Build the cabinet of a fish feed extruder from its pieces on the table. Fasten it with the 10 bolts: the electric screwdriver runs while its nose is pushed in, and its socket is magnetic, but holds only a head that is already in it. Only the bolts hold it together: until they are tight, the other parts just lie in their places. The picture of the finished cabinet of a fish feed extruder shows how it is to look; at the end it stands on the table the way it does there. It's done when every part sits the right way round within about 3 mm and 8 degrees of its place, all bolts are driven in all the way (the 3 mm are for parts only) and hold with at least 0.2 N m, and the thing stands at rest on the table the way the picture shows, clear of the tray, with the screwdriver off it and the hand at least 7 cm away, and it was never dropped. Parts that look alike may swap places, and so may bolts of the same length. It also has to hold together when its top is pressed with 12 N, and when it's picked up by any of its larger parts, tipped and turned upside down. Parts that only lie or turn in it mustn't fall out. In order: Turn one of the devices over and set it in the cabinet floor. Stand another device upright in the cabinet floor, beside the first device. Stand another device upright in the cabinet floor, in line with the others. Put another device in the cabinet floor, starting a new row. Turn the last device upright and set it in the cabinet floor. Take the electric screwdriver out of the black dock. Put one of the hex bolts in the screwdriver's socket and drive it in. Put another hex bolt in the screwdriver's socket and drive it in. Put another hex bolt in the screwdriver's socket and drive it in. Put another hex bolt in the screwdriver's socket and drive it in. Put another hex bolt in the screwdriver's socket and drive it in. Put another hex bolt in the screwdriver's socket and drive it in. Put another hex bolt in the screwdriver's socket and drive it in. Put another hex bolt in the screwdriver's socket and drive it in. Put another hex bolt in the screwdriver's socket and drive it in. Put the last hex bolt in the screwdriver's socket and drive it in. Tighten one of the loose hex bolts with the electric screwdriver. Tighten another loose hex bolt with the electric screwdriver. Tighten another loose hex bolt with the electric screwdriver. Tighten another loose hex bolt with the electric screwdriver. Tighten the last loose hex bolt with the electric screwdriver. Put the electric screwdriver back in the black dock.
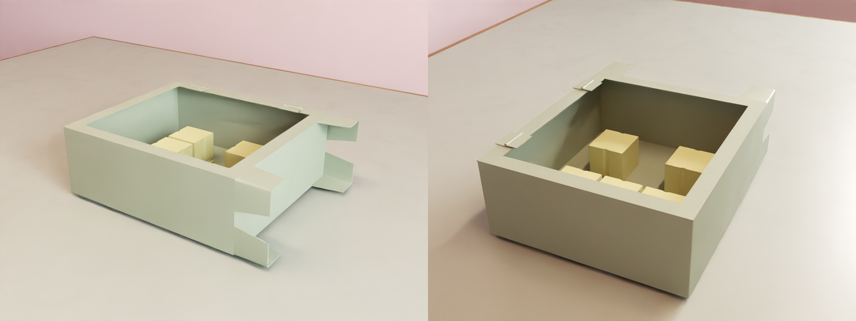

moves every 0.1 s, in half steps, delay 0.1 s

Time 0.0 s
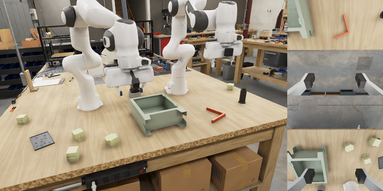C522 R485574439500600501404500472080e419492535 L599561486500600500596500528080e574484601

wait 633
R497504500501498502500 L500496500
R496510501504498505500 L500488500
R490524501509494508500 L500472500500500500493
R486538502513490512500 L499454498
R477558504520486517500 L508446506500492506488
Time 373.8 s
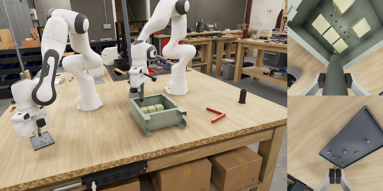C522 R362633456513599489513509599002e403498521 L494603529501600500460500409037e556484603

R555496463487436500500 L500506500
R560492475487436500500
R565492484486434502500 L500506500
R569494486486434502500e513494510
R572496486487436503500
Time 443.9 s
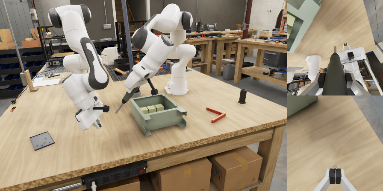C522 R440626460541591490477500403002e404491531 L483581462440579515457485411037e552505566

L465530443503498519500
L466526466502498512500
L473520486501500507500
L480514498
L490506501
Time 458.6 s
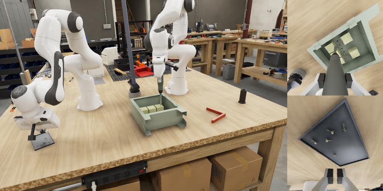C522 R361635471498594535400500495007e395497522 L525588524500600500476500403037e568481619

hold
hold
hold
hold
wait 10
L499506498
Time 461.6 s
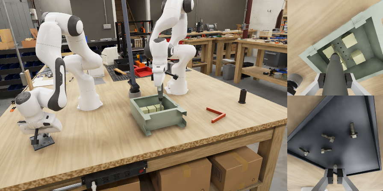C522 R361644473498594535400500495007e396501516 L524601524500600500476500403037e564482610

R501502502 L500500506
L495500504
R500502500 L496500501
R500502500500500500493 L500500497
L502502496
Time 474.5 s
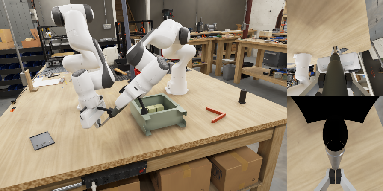C522 R439625460518598496476500403002e407490533 L470595453432571517464487407037e546526552

L502504496
L503504497
L501502502500498500500
L498498504
L495496504
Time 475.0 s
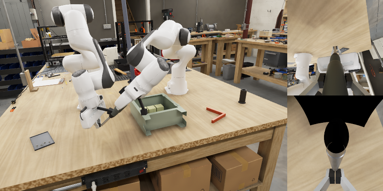C522 R439625460518598496477500403002e407490533 L470595452431571517464488407037e546527552

L496500498
L497502497503496500500
L499504498512488498500
L497502500517480496500
L496500501522476495500
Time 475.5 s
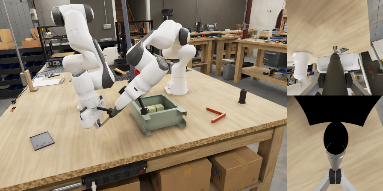C522 R439625460518598496476500403002e407490533 L470595452432571517468492406037e546527552

L497500503522476495500
L498500501520478496500
L497500500516482497500
L497500500509490498500
hold
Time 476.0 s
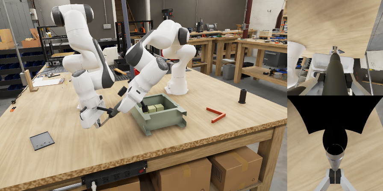C522 R439625460518598496476500403001e407490533 L469596453432571517487511401037e545527552

hold
hold
hold
hold
hold
hold
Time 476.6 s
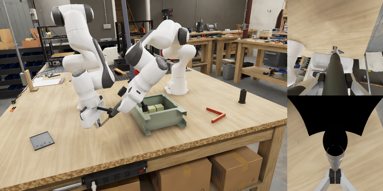C522 R439625460518598496476500403001e407490533 L469596453432571517488512401037e545527552

hold
hold
hold
hold
hold
hold
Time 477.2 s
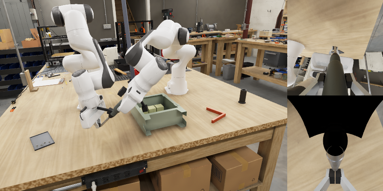C522 R439625460518598496476500403002e407490533 L469596453432571517488512401037e544527552

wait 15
R500500500500500500514
R500500500500500500507
hold
hold
L503496497
L509490498
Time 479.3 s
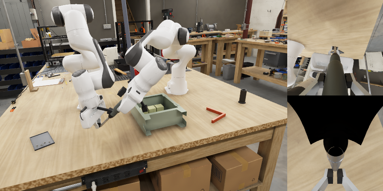C522 R439625460518598496477500403007e407490533 L469596453432571517489512401037e544527552

L516482500
L526468506499500498500
L534458521499500493500
L539450546497500487500
L539450567496502483500e506410569
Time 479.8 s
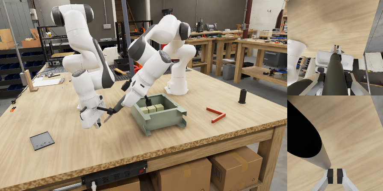C522 R439625460518598496476500403007e407490533 L475589456434574516489512401037e547520555

R499500498500506500500 L542446580496502480500
R495500494502514499500 L547448583497502479500
R488500489503524497500 L550452584496500477500
R480500483503534497500 L547458589496500477500
R475500477506546498500 L545458593496502477500
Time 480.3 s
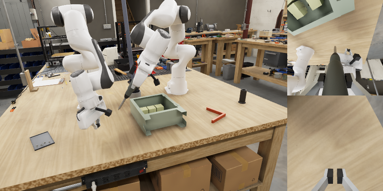C522 R437625459519598495464502407007e407491533 L487576477448585512492509401037e551497576

R471500472507554496500 L546460592495502475500
R466502469509560495500 L546466592496502474500
R463502469510564494500 L545474593496502474500
R461502470510566494500 L548482593495500473500
R458502472508566494500 L549488598494500471500
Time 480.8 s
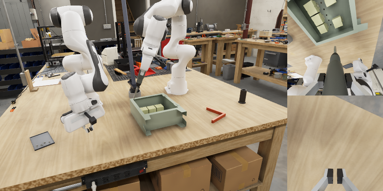C522 R428626451520598493421512439007e406492530 L499568501468595507493505400037e560484600

R458502478508564494500 L551494601495502473500
R456502485509564492500 L554498601495502475500
R451502492509564492500 L554500598496500477500
R448502494511564491500 L552506595496500477500
R449500493511564491500 L547518586497500479500
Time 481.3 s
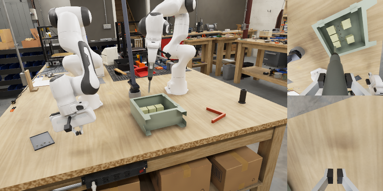C522 R416626446521597489402521496007e405493528 L512567527490599501494501400037e571481625

R452498493511564491500 L540534568499500483500
R456500495511564491500 L522556539
R455504496511564491500 L508570512502502496500
R453506498511564491500 L501568502
R451504497509564489500 L503556500
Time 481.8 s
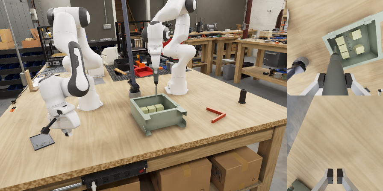C522 R404627445522596486421526555007e403494527 L519580539500600500493500400037e575482635

R449500499511564488500 L503538500
R448500500511564488500 L500522500
R449500502511564488500 L499508498
R450502506512562487500
R452502512512562487500
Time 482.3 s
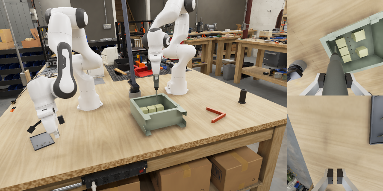C522 R390627445523596482470525592007e400494526 L519588539500600500493500400037e572482630

R453500519511564485500
R458500528511564485500
R458500533511562485500
R462500535511562485500
R460504536513562484500
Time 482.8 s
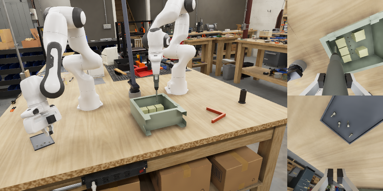C522 R379627452525594478530514594007e397493528 L519588539500600500493500400037e572482630

R464508535511558485500
R466516534511550488500
R478524524508536491500
R489532515505522493500e505516475
R495530507
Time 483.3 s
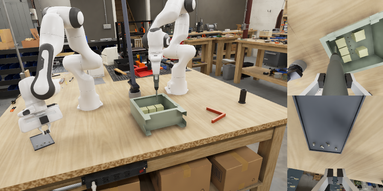C522 R371632459525594475570500572007e395493528 L519588539500600500493500400037e572482630

R498520501
hold
R502502499
R500500500
hold
hold
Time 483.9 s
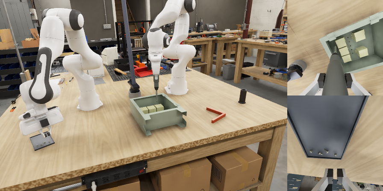C522 R370635460525594475571500570007e396495524 L519588539500600500493500400037e572482630

hold
hold
hold
hold
hold
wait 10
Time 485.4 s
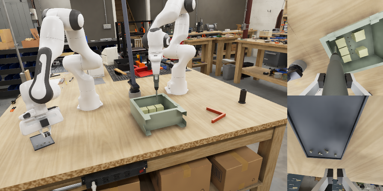C522 R370635460525594475571500570007e396495524 L519588539500600500493500400037e572482630

hold
hold
hold
hold
hold
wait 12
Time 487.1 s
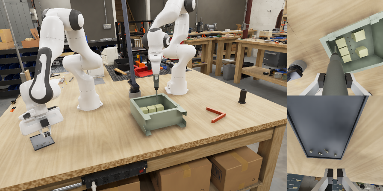C522 R370635460525594475571500570007e396495524 L519588539500600500493500400037e572482630

hold
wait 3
L500508500
R500502500 L500518500
R506510495500504500500 L503530500
R511518488500506500500 L502534499
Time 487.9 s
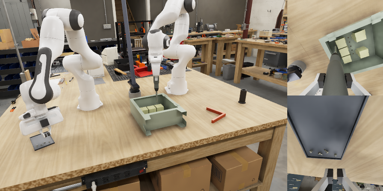C522 R370635460525594475571500570007e396495524 L519591539500600500493500400037e572481629

R512526490 L502536496
R509530492500502500500 L500532494
R507526496 L502526496
R503516497 L502520499
R499508498 L501512502
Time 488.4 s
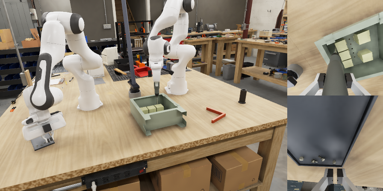C522 R373642458524594474573500568007e397500518 L520600538500600500493500400037e568481622

R500506500 L500506500
R501506502 L497502500
L497502500
R500504500 L499500498
L502500496
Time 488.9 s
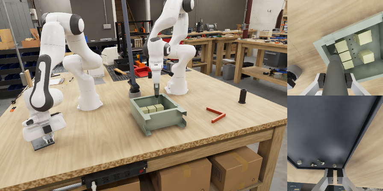C522 R373643458524594474573500568007e397501517 L519601538500600500493500400037e567481620

R500504500 L503498497
L504500502
R500502500 L501500504
L495500504
L496500501
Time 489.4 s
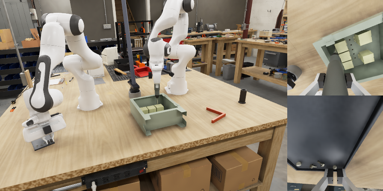C522 R373644458524594474573500568007e397501516 L520602538500600500493500400037e567481620

R498500501500500500493 L499500496
L502500496
L502500499
hold
hold
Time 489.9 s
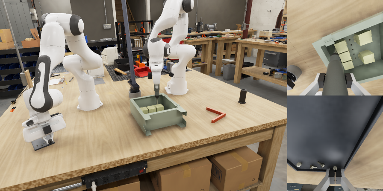C522 R373644458524594474573500568002e397501516 L520602538500600501493500400037e567481619

hold
hold
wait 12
R502494499 L500502500
R503484497 L498506501
R503466497500498500500 L498506501
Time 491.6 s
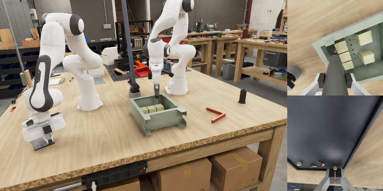C522 R373643458524593474573500568002e397501516 L520603538500600500493500400037e567481619

R503454497500494503500 L498506501
R512456487495474507500 L501508502
R527468477493454511500 L501508502
R538482470490442513500
R540488466489438515500 L500508500
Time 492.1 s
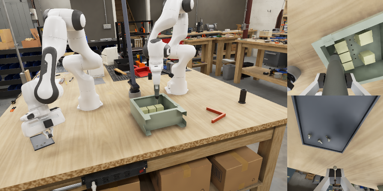C522 R377634454525594477555506584002e398496523 L520603538500600500493500400037e566481618

R539492469487436516500
R541490468488436513500
R542492472488436513500
R542494478488436513500
R542496485488436513500
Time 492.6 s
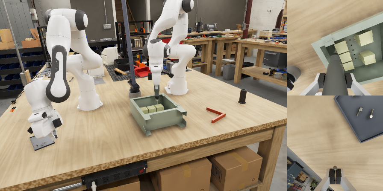C522 R388631446525595481496520598002e401496523 L519604538500600501493501400037e566481618

R544496494488436510500 L501508502
R547496500488436510500
R547496502486436512500
R547496500489434512500
R548494498488434510500
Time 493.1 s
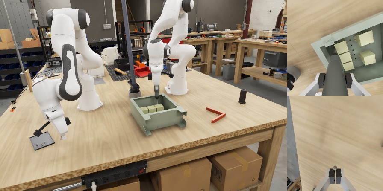C522 R400630445525596485439527574002e403496524 L520604538500600501493501400037e566481618

R547494500488436510500
R542494503488436510500
R544496505489436509500
R546496505488436508500
R549496505488434508500 L503502500
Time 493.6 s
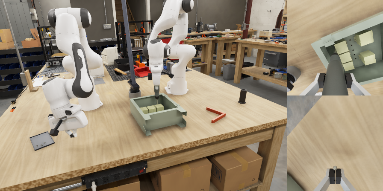C522 R412629446523597489406525521002e405495525 L520604538500600501493501400037e566481618

R549496508487434509500 L503500500
R547496510488434508500 L502500499
R546496511488436508500 L500500500
R543494516488436508500
R540494526488434508500
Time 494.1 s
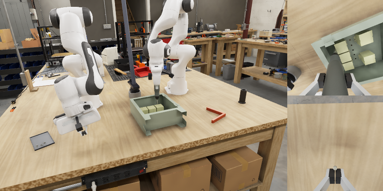C522 R425628448522597492410517460002e406494527 L520604538500600501493501400037e566481618

R537494531490434506500
R534494531490436506500
R533492530490438506500
R533492530491440505500
R529494525493450504500
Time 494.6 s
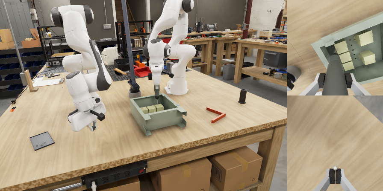C522 R434626456519598494449505414002e407492531 L520604538500600501493501400037e566481618

R521496519494460502500
R513498512497472503500
R506500508498484501500
R505500503
R501500502500498500500
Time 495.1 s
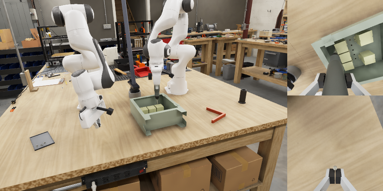C522 R438625460519598495476500403002e407490533 L520604538500600501493501400037e566481618

hold
R500500500
L500500500499500498500
hold
hold
L500504500
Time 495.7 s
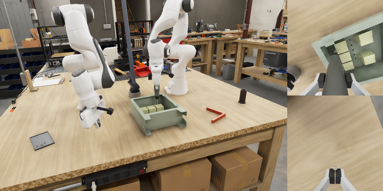C522 R439625460519598496476500403002e407490533 L520604538500600501493501400037e566481618

hold
L500506500
hold
R500500500500498500500 L500506500
hold
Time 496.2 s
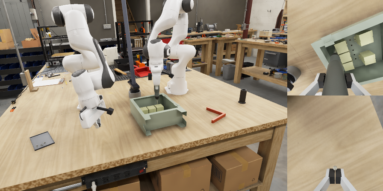C522 R439625460519598496476500403002e407490533 L520604538500600501493501400037e566481618

L501508502
hold
L501508502
hold
hold
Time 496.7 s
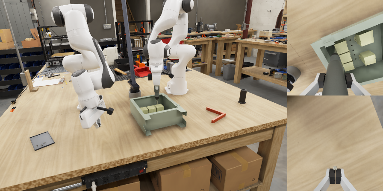C522 R439625460519598496477500403002e407490533 L520604538500600500493500400037e566481617

hold
L501508502
hold
hold
hold
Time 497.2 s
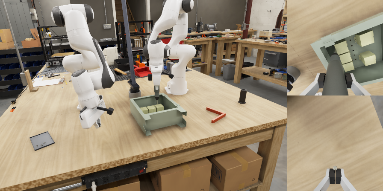C522 R439625460519598496477500403002e407490533 L520605538500600500494500400037e566481617

hold
hold
hold
hold
hold
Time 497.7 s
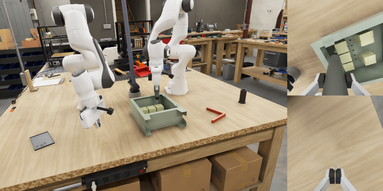C522 R439625460519598496477500403002e407490533 L520605538500600500493500400037e566481617

hold
hold
hold
hold
hold
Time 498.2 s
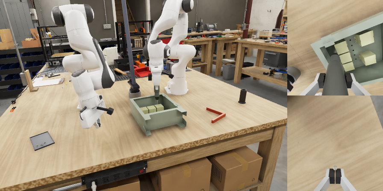C522 R439625460519598496477500403002e407490533 L520605538500600500493500400037e566481617

hold
hold
hold
L500504500
L501498502
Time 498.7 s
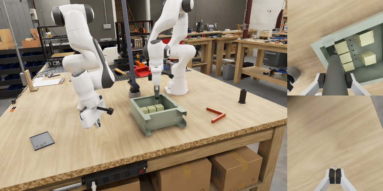C522 R439625460519598496477500403002e407490533 L520605538500600500493500400037e566481617

L501488502
L503470503
L503448503
L500424500
L497412497
